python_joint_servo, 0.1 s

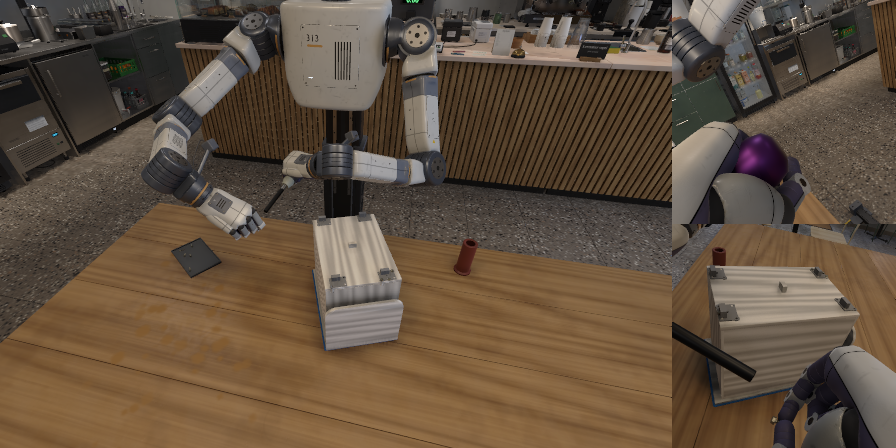R joints 54 31 -55 74 98 -79 -36, 540 -102 212, -39 12 -92, 28 96 0, 0, tips 17 41 106, 19 53 108, 6 45 63, -11 43 56, -22 42 51. L joints 27 13 -39 102 89 -94 -42, 330 -44 235, -44 -22 -87, 25 90 -36, 0, tips 37 -65 102, 20 -35 72, 6 -34 71, -9 -32 64, -21 -31 61. Torso joints 799. Base. Camera 1104 223 712, -77 -16 -62, -21 98 0
right.servo_j([0.944, 0.539, -0.958, 1.291, 1.704, -1.381, -0.626])
right.gripper.move(0.000)
right.move_thumb(0.017, 0.041, 0.106)
right.move_index(0.019, 0.053, 0.108)
right.move_middle(0.006, 0.045, 0.063)
right.move_ring(-0.011, 0.043, 0.056)
right.move_little(-0.022, 0.042, 0.051)
left.servo_j([0.470, 0.232, -0.674, 1.788, 1.553, -1.633, -0.728])
left.gripper.move(0.000)
left.move_thumb(0.037, -0.065, 0.102)
left.move_index(0.020, -0.035, 0.072)
left.move_middle(0.006, -0.034, 0.071)
left.move_ring(-0.009, -0.032, 0.064)
left.move_little(-0.021, -0.031, 0.061)
torso.move(0.799)
base.move(0.000, 0.000, 0.000)

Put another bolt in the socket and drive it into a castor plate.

right.servo_j([0.968, 0.507, -0.965, 1.278, 1.716, -1.401, -0.586])
right.move_thumb(0.020, 0.052, 0.099)
right.move_index(0.022, 0.042, 0.101)
right.move_ring(-0.010, 0.043, 0.056)
left.servo_j([0.470, 0.233, -0.674, 1.793, 1.550, -1.631, -0.727])
left.move_thumb(0.033, -0.072, 0.098)
left.move_index(0.022, -0.042, 0.052)
left.move_middle(0.007, -0.045, 0.056)
left.move_ring(-0.010, -0.041, 0.056)
left.move_little(-0.022, -0.042, 0.049)
